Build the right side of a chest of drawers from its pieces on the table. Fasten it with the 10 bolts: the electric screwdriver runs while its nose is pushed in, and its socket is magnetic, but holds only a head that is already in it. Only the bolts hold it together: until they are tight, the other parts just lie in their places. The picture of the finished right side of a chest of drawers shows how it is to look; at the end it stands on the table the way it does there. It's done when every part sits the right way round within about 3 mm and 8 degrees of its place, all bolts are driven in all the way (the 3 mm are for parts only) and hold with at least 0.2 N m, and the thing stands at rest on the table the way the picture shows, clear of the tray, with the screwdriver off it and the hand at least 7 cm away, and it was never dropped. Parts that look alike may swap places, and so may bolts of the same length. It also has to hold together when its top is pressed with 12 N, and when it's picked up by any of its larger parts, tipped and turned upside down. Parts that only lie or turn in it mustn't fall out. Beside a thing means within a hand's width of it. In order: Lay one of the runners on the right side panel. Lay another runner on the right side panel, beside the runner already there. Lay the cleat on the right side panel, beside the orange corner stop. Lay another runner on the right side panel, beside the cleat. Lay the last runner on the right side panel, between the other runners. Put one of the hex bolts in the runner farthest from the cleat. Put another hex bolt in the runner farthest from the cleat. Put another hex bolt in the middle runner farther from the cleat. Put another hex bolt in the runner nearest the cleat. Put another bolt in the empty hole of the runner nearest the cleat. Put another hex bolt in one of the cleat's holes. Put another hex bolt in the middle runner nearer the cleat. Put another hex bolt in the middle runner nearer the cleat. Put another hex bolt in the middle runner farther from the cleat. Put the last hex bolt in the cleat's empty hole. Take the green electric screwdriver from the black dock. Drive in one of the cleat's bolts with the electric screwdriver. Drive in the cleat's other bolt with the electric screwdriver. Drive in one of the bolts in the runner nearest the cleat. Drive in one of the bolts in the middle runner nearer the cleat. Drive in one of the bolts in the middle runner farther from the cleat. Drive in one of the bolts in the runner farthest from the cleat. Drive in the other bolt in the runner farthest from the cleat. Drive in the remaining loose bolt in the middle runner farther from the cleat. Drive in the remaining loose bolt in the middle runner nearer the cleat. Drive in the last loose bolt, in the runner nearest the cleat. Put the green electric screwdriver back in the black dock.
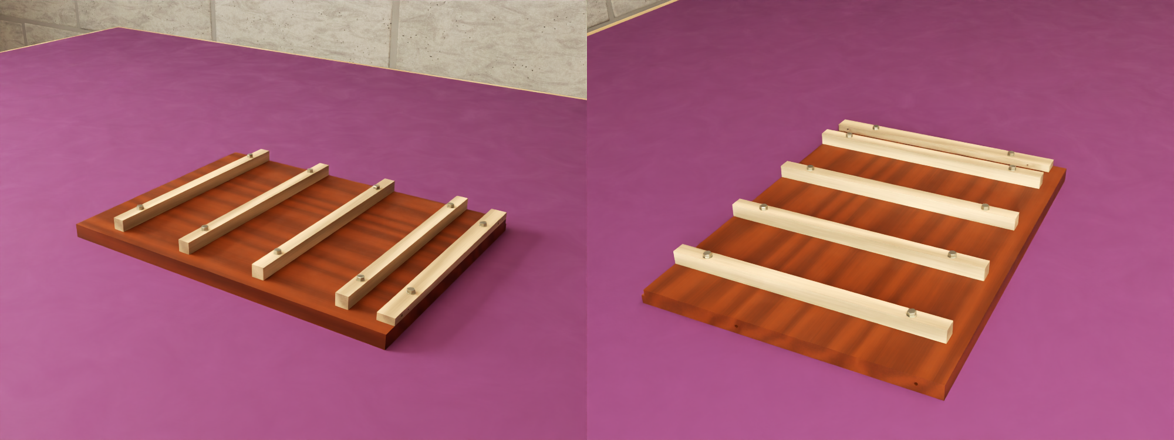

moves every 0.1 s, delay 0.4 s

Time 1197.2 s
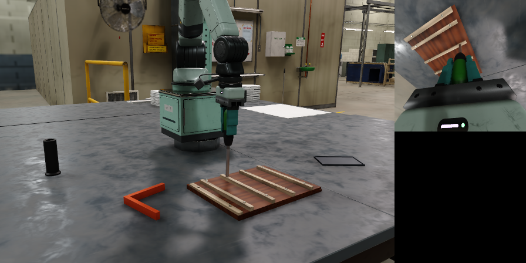C513 R523553477500600501470499595029e497429519

hold
hold
hold
hold
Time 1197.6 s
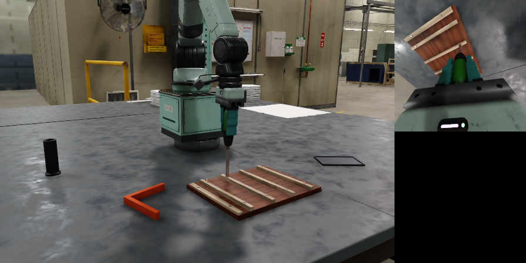C513 R523553477500600501470499595029e497429519

hold
R500504501
hold
hold
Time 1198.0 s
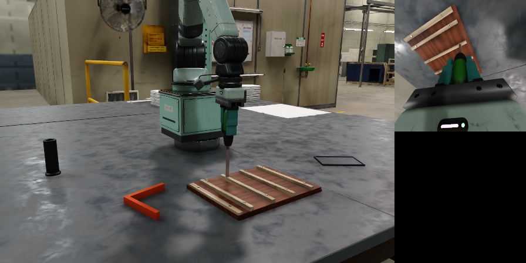C513 R523553477500600501470499595029e497429519

hold
hold
hold
hold
